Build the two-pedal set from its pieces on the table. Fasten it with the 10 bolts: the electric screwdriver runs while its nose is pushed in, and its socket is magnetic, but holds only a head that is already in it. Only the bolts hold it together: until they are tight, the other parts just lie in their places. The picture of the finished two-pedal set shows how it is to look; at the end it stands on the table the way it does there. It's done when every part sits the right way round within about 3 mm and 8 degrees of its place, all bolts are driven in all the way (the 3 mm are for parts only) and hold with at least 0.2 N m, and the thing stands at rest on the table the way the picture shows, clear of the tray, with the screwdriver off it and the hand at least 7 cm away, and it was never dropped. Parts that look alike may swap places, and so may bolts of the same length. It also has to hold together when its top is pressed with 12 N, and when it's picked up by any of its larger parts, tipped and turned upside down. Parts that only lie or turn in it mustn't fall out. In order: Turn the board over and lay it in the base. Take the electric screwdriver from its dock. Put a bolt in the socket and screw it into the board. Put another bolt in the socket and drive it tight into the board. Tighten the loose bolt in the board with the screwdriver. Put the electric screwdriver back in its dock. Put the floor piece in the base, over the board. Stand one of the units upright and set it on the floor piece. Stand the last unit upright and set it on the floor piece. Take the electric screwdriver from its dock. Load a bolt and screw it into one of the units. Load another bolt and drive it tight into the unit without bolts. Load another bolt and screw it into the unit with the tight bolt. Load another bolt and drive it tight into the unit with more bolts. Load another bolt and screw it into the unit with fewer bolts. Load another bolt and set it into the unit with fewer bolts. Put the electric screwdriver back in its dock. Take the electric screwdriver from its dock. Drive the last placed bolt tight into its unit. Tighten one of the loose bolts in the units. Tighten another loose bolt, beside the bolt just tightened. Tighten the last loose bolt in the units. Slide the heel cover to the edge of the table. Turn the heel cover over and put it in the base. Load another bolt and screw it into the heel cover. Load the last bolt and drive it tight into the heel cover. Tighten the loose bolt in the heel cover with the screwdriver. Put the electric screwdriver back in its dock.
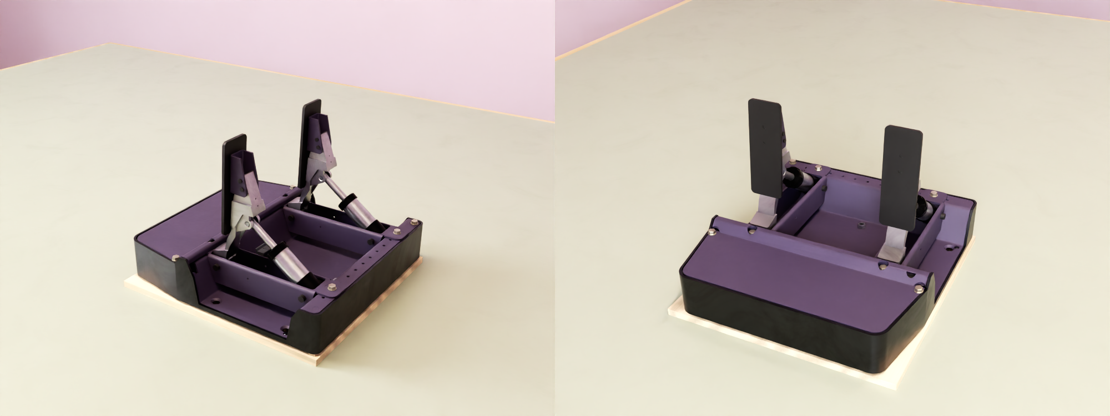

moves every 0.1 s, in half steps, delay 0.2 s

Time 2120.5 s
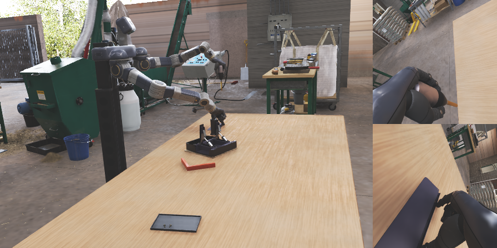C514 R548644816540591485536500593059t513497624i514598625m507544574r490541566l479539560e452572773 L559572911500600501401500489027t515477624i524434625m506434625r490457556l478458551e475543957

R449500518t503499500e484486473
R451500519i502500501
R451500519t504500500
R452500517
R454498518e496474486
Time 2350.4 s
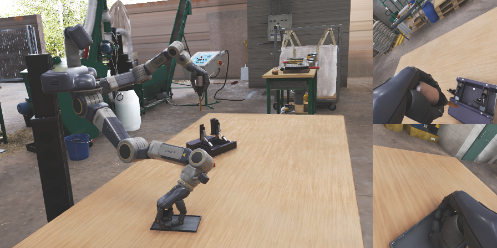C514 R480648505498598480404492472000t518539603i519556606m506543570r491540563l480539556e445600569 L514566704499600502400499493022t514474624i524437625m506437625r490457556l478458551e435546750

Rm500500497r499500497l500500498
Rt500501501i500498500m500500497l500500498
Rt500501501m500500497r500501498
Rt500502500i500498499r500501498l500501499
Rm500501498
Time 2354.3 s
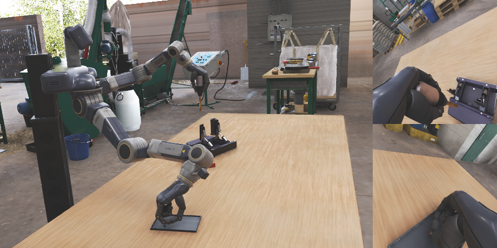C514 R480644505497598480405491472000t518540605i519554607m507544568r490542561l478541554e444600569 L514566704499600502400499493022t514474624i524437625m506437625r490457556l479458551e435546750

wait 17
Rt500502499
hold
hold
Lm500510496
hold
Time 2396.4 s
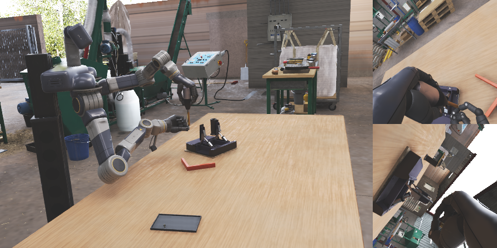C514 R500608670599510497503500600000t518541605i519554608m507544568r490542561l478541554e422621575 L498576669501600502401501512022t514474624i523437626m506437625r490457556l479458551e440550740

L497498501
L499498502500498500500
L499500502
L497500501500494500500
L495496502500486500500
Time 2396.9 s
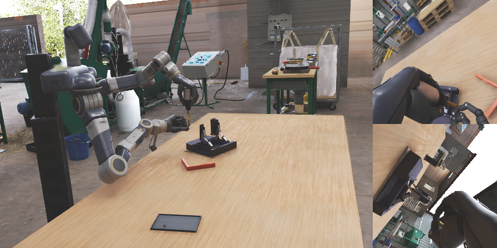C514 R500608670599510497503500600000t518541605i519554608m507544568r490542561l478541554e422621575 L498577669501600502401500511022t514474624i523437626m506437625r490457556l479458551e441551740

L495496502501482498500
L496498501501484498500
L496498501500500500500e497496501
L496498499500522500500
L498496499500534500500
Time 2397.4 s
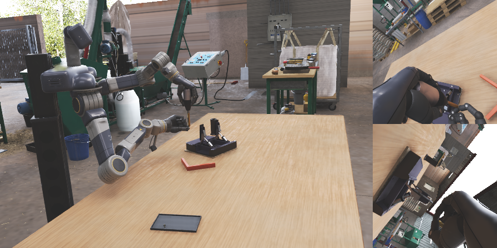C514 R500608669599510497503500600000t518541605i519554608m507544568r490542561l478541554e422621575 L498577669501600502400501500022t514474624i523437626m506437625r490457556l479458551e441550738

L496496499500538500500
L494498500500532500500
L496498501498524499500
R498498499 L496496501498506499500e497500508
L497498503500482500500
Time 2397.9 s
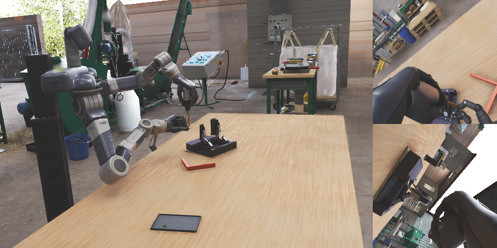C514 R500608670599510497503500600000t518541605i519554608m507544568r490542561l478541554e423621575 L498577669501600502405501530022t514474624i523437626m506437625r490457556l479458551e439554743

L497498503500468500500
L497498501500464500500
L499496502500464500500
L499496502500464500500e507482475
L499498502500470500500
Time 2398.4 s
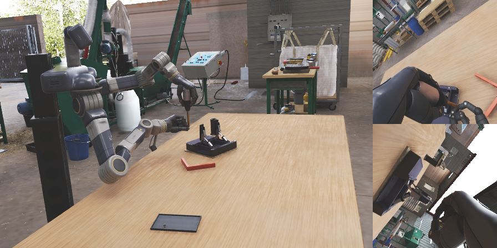C514 R500608669599510497503500600000t518541605i519554608m507544568r490542561l478541554e423621575 L498578670501600502400501509022t514474624i523437626m506437625r490457556l479458551e440551741

L500498500500482500500
L499496497500502500500
L496498499502524501500
L494498500500536500500
L494498500500540500500e490514528
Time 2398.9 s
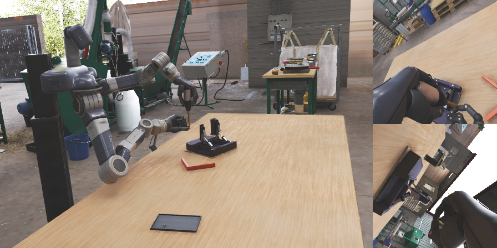C514 R500608669599510497503500600000t518541605i519555608m507544568r490542561l478541554e423621575 L498578669500600502400500499022t514474624i523437626m506437625r490457556l479458551e441549737

L496498501500534500500
L497496501500524500500
L497496501500504500500
Rt500501500 L497498503500484500500
L497498501500478500500
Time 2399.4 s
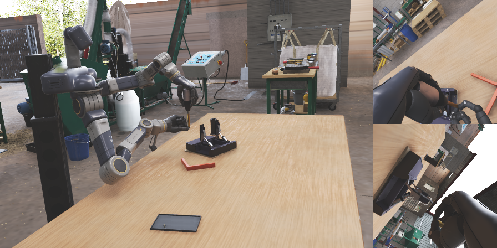C514 R500608670599510497503500600000t518541605i519555608m507544568r490542561l478541554e423621575 L498578669501600502402500522022t514474624i523437626m506437625r490457556l479458551e440552742

L497496501500480500500
L497494501500486500500
Ri500498499 L496492501
L496488499
L498486499
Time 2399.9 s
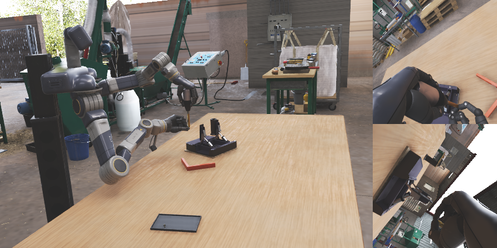C514 R500608669599510497503500600000t518541605i519554608m507544568r490542561l478541554e423622575 L498578670501600502400501508022t514474624i523437626m506437625r490457556l479458551e440550740

L498484499
L499482502
R497500501 L505482504e498488499
Ri500499500 L511484506
R497498501 L496498501
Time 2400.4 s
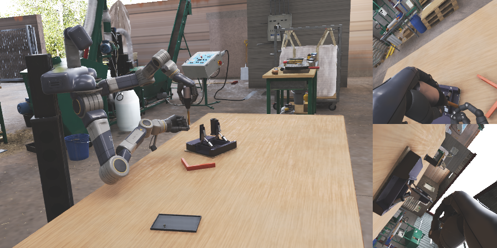C514 R500608669599510497503500600000t518541605i519553607m507544568r490542561l478541554e423621575 L499574670501600502400501508022t514474624i523437626m506437625r490457556l479458551e440548739

L488504498
Ri500499499
hold
hold
hold
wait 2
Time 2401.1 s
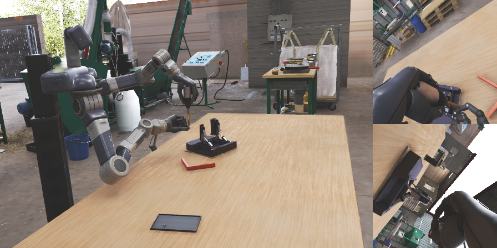C514 R500608670599510497503500600000t518541605i519553607m507544568r490542561l478541554e423621575 L498574670501600502400501508022t514474624i523437626m506437625r490457556l479458551e440548739

L498496499
L511488504
L526478511
L522480510
L507490505
hold
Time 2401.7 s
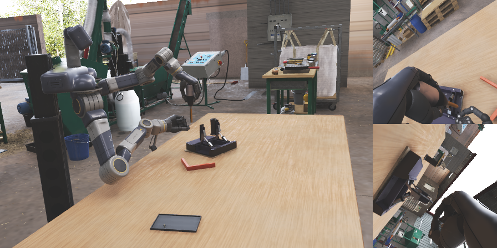C514 R500608670599510497503500600000t518541605i519553607m507544568r490542561l478541554e423621575 L503572671500600502400500508022t514474624i523437626m506437625r490457556l479458551e441547738

L497496501
hold
hold
hold
hold
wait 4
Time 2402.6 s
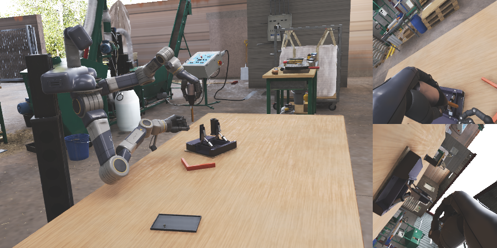C514 R500608670599510497503500600000t518541605i519553607m507544568r490542561l478541554e423621575 L503572671501600502400500508022t514474624i523437626m506437625r490457556l479458551e441547738

hold
hold
hold
hold
hold
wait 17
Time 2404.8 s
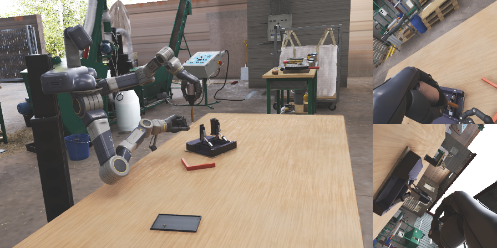C514 R500608670599510497503500600000t518541605i519553607m507544568r490542561l478541554e423621575 L503572671501600502400500508022t514474624i523437626m506437625r490457556l479458551e441547738

hold
hold
hold
hold
hold
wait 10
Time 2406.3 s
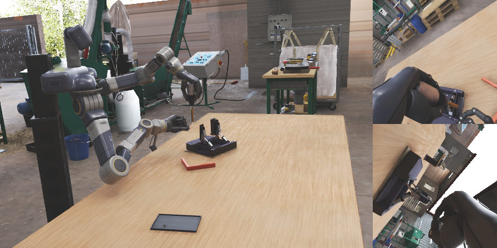C514 R500608670599510497503500600000t518541605i519553607m507544568r490542561l478541554e423621575 L503572671501600502400500508022t514474624i523437626m506437625r490457556l479458551e441547738

hold
hold
hold
hold
hold
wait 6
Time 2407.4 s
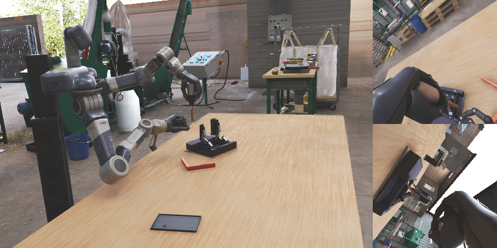C514 R500608670599510497503500600000t518541605i519553607m507544568r490542561l478541554e423621575 L503572671501600502400500508022t514474624i523437626m506437625r490457556l479458551e441547738

hold
hold
hold
hold
hold
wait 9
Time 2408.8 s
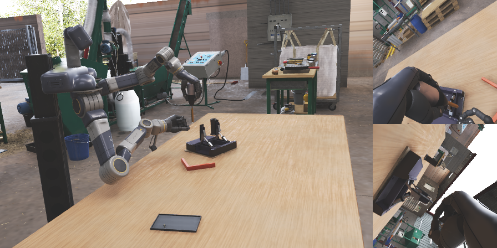C514 R500608670599510497503500600000t518541605i519553607m507544568r490542561l478541554e423621575 L503572671501600502400500508022t514474624i523437626m506437625r490457556l479458551e441547738

L504494514
L515490531500498500500
L530490555498496499500
L540494573498494499500
L545504585500492500500
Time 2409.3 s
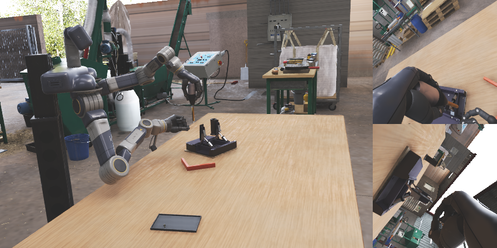C514 R500608669599510497503500600000t518541605i519553607m507544568r490542561l478541554e423621575 L505571675501600502400500507022t514474624i523437626m506437625r490457556l479458551e440548740

L548514587500492500500
L548524587500494500500e488516528
L549528585501494498500
L547532584501492498500
L548536582498492499500
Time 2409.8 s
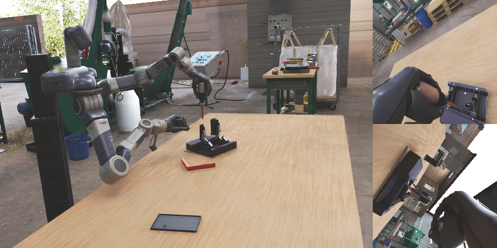C514 R500608670599510497503500600000t518541605i519553607m507544568r490542561l478541554e423621575 L517574696500600502400500501022t514474624i523437626m506437625r490457556l479458551e437551746

L544542574498494499500
L536548567501494498500e497522508
L526550553
L515546535501498498500
L507548517
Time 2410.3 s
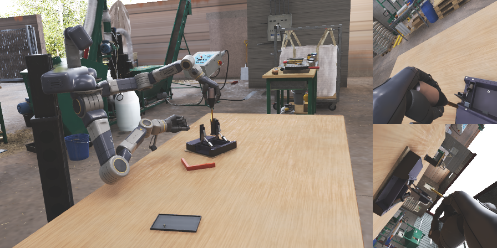C514 R500608670599510497503500600000t518541605i519553607m507544568r490542561l478541554e423621575 L531587719500600501400500494022t514474624i523437626m506437625r490457556l479458551e436559750

L499548508
L496542501
L496530499
L497514497
hold
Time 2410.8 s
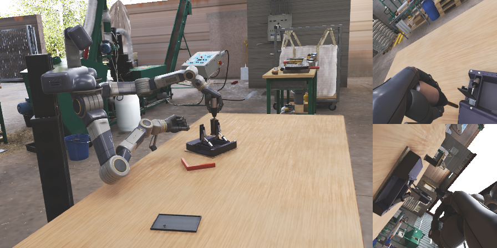C514 R500608670599510497503500600000t518541605i519553607m507544568r490542561l478541554e423621575 L533601723501600502400501494022t514474624i523437626m506437625r490457556l479458551e435566752

L498496499
hold
hold
hold
hold
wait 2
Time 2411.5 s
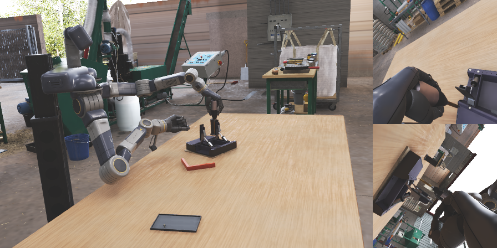C514 R500608670599510497503500600000t518541605i519553607m507544568r490542561l478541554e423621575 L533602723501600502400501494022t514474624i523437626m506437625r490457556l479458551e435566752

hold
hold
hold
hold
hold
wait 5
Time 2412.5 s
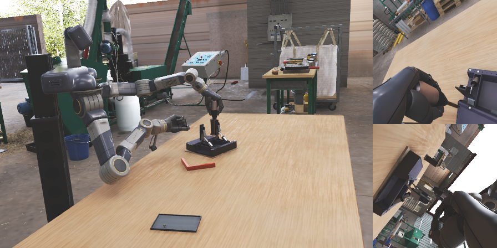C514 R500608670599510497503500600000t518541605i519553607m507544568r490542561l478541554e423621575 L533602723501600502400501494022t514474624i523437626m506437625r490457556l479458551e435566752

hold
hold
hold
hold
hold
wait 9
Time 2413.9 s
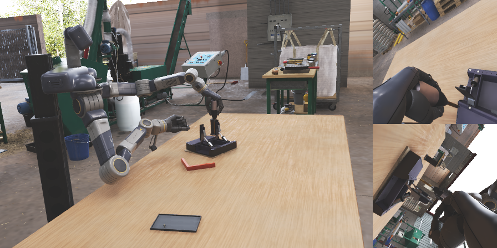C514 R500608670599510497503500600000t518541605i519553607m507544568r490542561l478541554e423621575 L533602723501600502400501494022t514474624i523437626m506437625r490457556l479458551e435566752

hold
hold
hold
hold
hold
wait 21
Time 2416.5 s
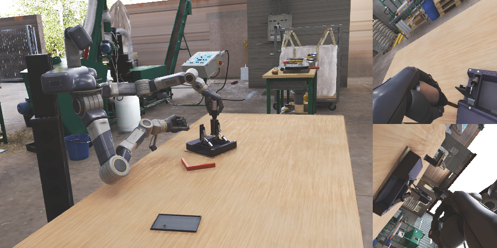C514 R500608670599510497503500600000t518541605i519553607m507544568r490542561l478541554e423621575 L533602723501600502400501494022t514474624i523437626m506437625r490457556l479458551e435566752

hold
hold
hold
hold
hold
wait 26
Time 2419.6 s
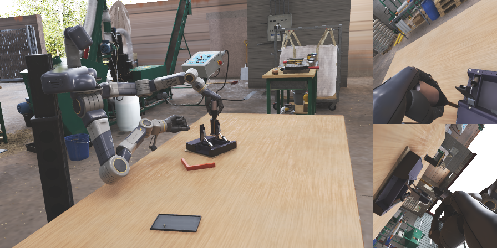C514 R500608670599510497503500600000t518541605i519553607m507544568r490542561l478541554e423621575 L533602723501600502400501494022t514474624i523437626m506437625r490457556l479458551e435566752

hold
hold
hold
hold
hold
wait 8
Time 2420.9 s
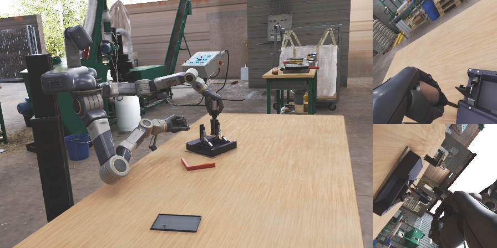C514 R500608670599510497503500600000t518541605i519553607m507544568r490542561l478541554e423621575 L533602723501600502400501494022t514474624i523437626m506437625r490457556l479458551e435566752

hold
hold
hold
hold
hold
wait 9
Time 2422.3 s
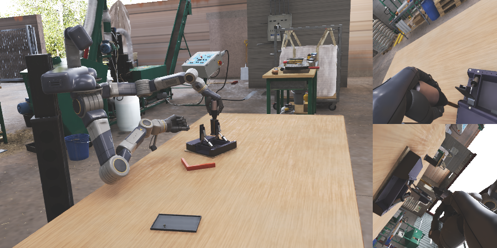C514 R500608670599510497503500600000t518541605i519553607m507544568r490542561l478541554e423621575 L533602723501600502400501494022t514474624i523437626m506437625r490457556l479458551e435566752

hold
hold
hold
hold
hold
Li499511496
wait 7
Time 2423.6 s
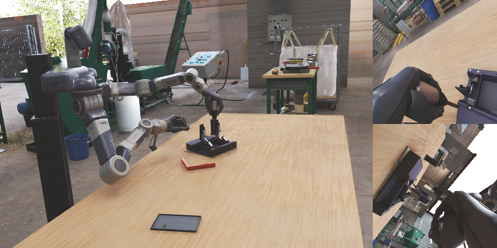C514 R500608670599510497503500600000t518541605i519553607m507544568r490542561l478541554e423621575 L533602723501600502400501494022t514474624i524437625m506437625r490457556l479458551e435566752

hold
hold
hold
Lt503480494
hold
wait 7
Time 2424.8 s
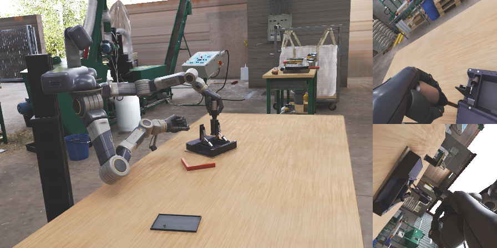C514 R500608670599510497503500600000t518541605i519553607m507544568r490542561l478541554e423621575 L533602723501600502400501494022t514474624i524437625m506437625r490457556l479458551e435566752

hold
hold
hold
hold
hold
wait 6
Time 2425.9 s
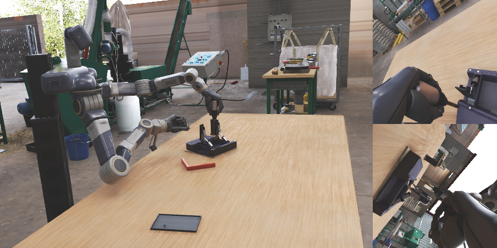C514 R500608670599510497503500600000t518541605i519553607m507544568r490542561l478541554e423621575 L533602723501600502400501494022t514474624i524437625m506437625r490457556l479458551e435566752

hold
Lt503480494
hold
hold
hold
hold
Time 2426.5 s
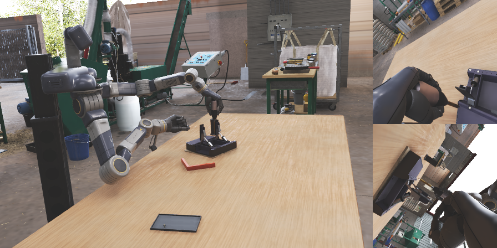C514 R500608670599510497503500600000t518541605i519553607m507544568r490542561l478541554e423621575 L533602723501600502400501494022t514474624i524437625m506437625r490457556l479458551e435566752

hold
hold
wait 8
Li497511497
hold
hold
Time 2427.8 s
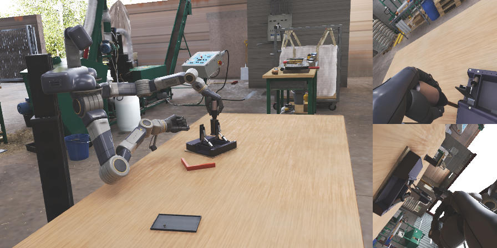C514 R500608670599510497503500600000t518541605i519553607m507544568r490542561l478541554e423621575 L533602723501600502400501494022t514474624i524437625m506437625r490457556l479458551e435566752

hold
hold
hold
hold
hold
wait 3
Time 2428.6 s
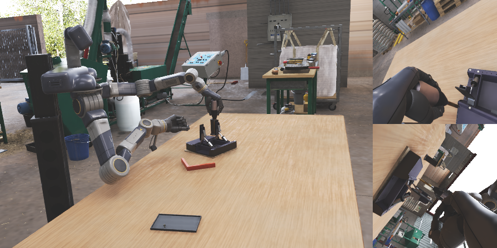C514 R500608670599510497503500600000t518541605i519553607m507544568r490542561l478541554e423621575 L533602723501600502400501494022t515474624i523437626m506437625r490457556l479458551e435566752

Lm500510496
hold
hold
Lt502480494
hold
Li499511496
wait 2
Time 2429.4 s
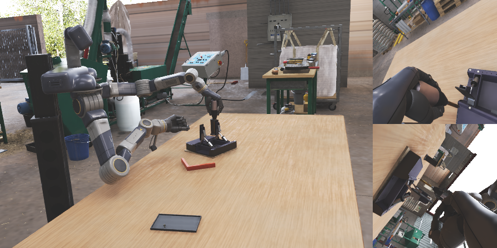C514 R500608670599510497503500600000t518541605i519553607m507544568r490542561l478541554e423621575 L533602723501600502400501494022t515474624i523437626m506437625r490457556l479458551e435566752

hold
hold
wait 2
Lt501480494
hold
hold
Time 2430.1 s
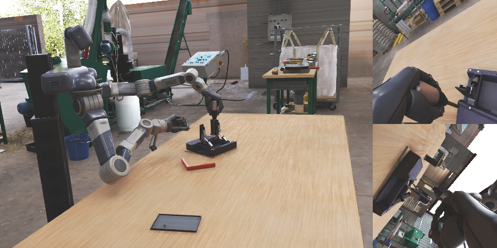C514 R500608670599510497503500600000t518541605i519553607m507544568r490542561l478541554e423621575 L533602723501600502400501494022t515474624i524437625m507437625r490457556l479458551e435566752

Lt502480494
hold
hold
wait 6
Lt503480494
hold
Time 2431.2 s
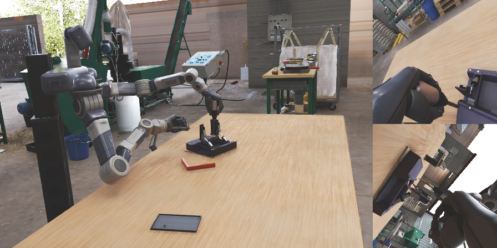C514 R500608670599510497503500600000t518541605i519553607m507544568r490542561l478541554e423621575 L533602723501600502400501494022t514474624i524437625m507437625r490457556l479458551e435566752

hold
hold
hold
hold
hold
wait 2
